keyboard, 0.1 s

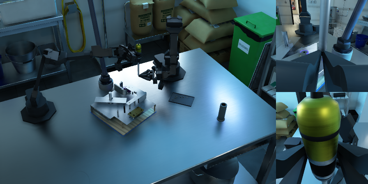R -7 981 1588, 79 34 50, 53 0 -85, 34. L -2 1144 1584, -99 14 2, 3 1 100, 1. Camera 1308, -1 63 78, 100 1 0

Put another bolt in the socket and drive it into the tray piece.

R> x5 L> s1 z14
